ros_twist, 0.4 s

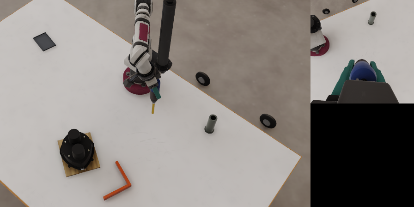R 219 254 375, -27 15 -95, 49 87 0, 36. Camera 989 764 1655, -47 -31 -83, -63 78 6

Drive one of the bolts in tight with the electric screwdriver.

twist: {linear: {x: 0.184, y: -0.150, z: -0.005}, angular: {x: 0.01, y: 0.01, z: -0.69}}
gripper: {position: 0.000}
